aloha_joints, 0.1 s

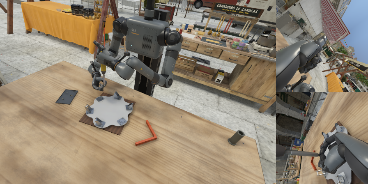R joints -13 22 -13 123 75 -43 59, 481 -64 137, 4 100 8, 90 0 -44, 0, tips 18 40 107, 24 53 109, 6 44 68, -13 41 61. L joints 23 12 -18 113 105 -61 37, 436 -109 371, -69 -71 14, -72 68 -14, 0, tips 70 -93 79, 24 -37 69, 6 -36 68, -12 -33 64. Torso joints 638. Camera 1036 405 690, -72 -30 -63, -46 88 11
[0.408, 0.208, -0.314, 1.970, 1.837, -1.065, 0.638, 0.00, 0.070, -0.093, 0.079, 0.024, -0.037, 0.069, 0.006, -0.036, 0.068, -0.012, -0.033, 0.064, -0.235, 0.392, -0.221, 2.139, 1.312, -0.751, 1.022, 0.00, 0.018, 0.040, 0.107, 0.024, 0.053, 0.109, 0.006, 0.044, 0.068, -0.013, 0.041, 0.061, 0.638]

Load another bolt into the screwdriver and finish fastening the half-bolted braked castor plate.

[0.410, 0.211, -0.314, 1.973, 1.835, -1.066, 0.639, 0.00, 0.067, -0.095, 0.079, 0.024, -0.039, 0.065, 0.006, -0.038, 0.062, -0.012, -0.036, 0.059, -0.241, 0.386, -0.221, 2.144, 1.310, -0.742, 1.020, 0.00, 0.019, 0.042, 0.106, 0.025, 0.049, 0.107, 0.006, 0.044, 0.069, -0.013, 0.041, 0.061, 0.638]
